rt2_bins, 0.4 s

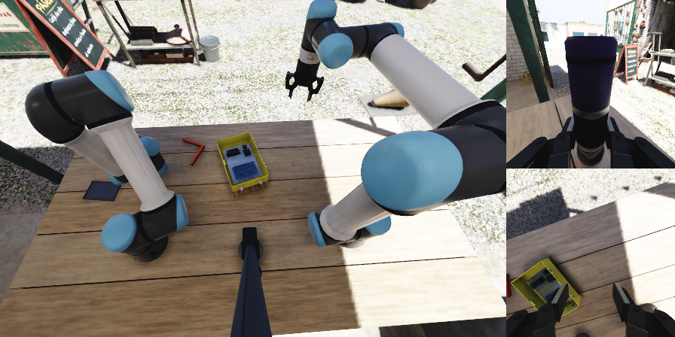R 530 -232 331, 0 0 -100, -32 -95 0, 63. L 536 626 137, 48 84 -26, 87 -50 0, 35. Camera -94 -4 847, 50 -3 -87, -6 -100 0

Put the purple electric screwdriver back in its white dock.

0 128 128 128 128 128 128 68 128 127 125 128 128 128 179
